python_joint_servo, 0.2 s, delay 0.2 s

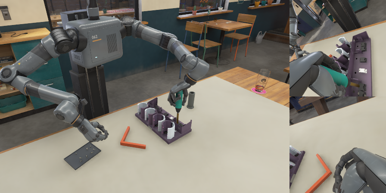R joints -33 58 -4 129 59 -37 66, 407 -270 86, 7 79 -60, 85 -36 -38, 0, tips 17 38 107, 24 50 109, 6 44 67, -13 42 60. L joints 69 33 -59 66 104 -95 -107, 596 77 166, 16 -3 -99, 86 50 12, 28, tips 17 -25 123, 26 -70 124, 6 -69 124, -14 -43 56. Torso joints 679. Base. Camera 1042 -695 731, -57 64 -51, 75 66 -1
right.servo_j([-0.569, 1.007, -0.072, 2.251, 1.038, -0.639, 1.157])
right.gripper.move(0.000)
right.move_thumb(0.017, 0.038, 0.107)
right.move_index(0.024, 0.050, 0.109)
right.move_middle(0.006, 0.044, 0.067)
right.move_ring(-0.013, 0.042, 0.060)
left.servo_j([1.198, 0.572, -1.027, 1.160, 1.813, -1.653, -1.871])
left.gripper.move(0.028)
left.move_thumb(0.017, -0.025, 0.123)
left.move_index(0.026, -0.070, 0.124)
left.move_middle(0.006, -0.069, 0.124)
left.move_ring(-0.014, -0.043, 0.056)
torso.move(0.679)
base.move(0.000, 0.000, 0.000)

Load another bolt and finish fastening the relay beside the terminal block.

right.servo_j([-0.395, 0.952, -0.153, 2.158, 1.452, -0.619, 0.986])
right.move_thumb(0.018, 0.041, 0.106)
right.move_index(0.024, 0.047, 0.107)
left.servo_j([1.195, 0.563, -1.031, 1.143, 1.810, -1.653, -1.882])
left.gripper.move(0.012)
left.move_thumb(0.020, -0.052, 0.114)
left.move_index(0.026, -0.057, 0.120)
left.move_middle(0.005, -0.058, 0.120)
left.move_ring(-0.013, -0.042, 0.057)
